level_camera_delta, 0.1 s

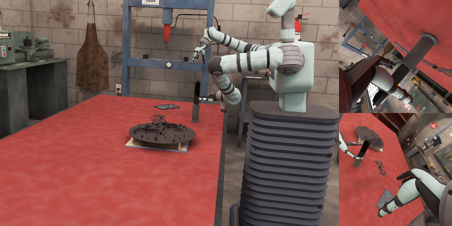R 189 189 2062, 0 100 0, -82 0 -57, 61, tips 13 -10 103, 13 89 104, 5 37 62. L 181 366 1782, -100 8 1, -2 -17 -99, 81, tips 12 10 103, 18 -89 104, 3 -89 105. Base. Camera 501, 1 25 97, 100 -5 0

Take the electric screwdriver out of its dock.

R500500500500500500500t500500500i500500500m500500500 L476500499500500500500t500500500i500501500m500500500 B500500500
